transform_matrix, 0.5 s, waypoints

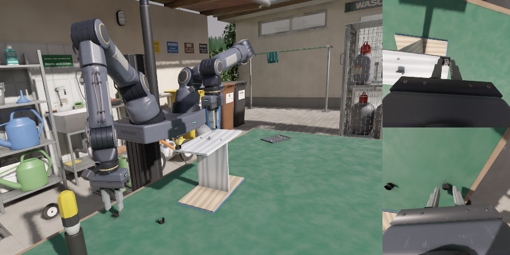R 279 -515 36, 0 0 -100, -91 -42 0, 32. L 395 -93 216, 0 0 -100, -13 99 0, 19. Base. Camera 929 -908 436, -61 76 -23, 79 61 -7
right matrix: 0.423 -0.906 0.000 0.279 -0.906 -0.423 0.003 -0.515 -0.003 -0.001 -1.000 0.036; gripper: 0.032
left matrix: -0.992 -0.130 0.001 0.395 -0.130 0.992 0.003 -0.093 -0.001 0.003 -1.000 0.216; gripper: 0.019
base: 0.000 0.000 0.000

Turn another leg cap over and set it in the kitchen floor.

right matrix: 0.423 -0.906 0.000 0.279 -0.906 -0.423 0.003 -0.515 -0.003 -0.001 -1.000 0.035
left matrix: -0.992 -0.130 0.000 0.395 -0.130 0.992 0.002 -0.093 0.000 0.002 -1.000 0.212; gripper: 0.000
